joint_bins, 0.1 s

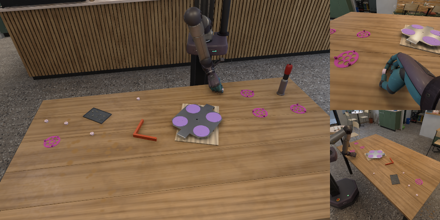R joints 11 65 15 137 -21 -59 20, 369 152 1, 1 55 -84, 100 -1 0, 7, tips 18 31 106, 18 61 108, 6 44 67, -10 41 59, -22 41 54. Torso joints 680. Base. Camera 1681 -10 877, -77 -14 -62, -14 99 -4

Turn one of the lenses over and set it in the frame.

128 128 128 128 128 128 128 9 128 128 128 128 128 128 128 128 128 128 128 128 128 128 128 128 128 128 128
